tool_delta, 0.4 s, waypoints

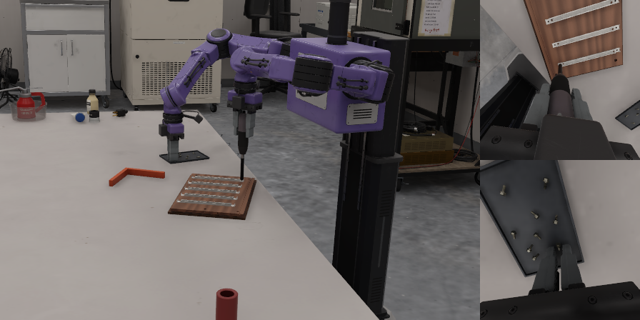R -205 652 2136, 0 100 0, 39 0 -92, 10. L 29 496 1905, 0 100 0, -84 0 54, 32. Base. Camera 667, 1 29 96, 100 -4 0

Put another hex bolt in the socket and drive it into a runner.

R499500500500500500497 L500500499500500500490 B500500500
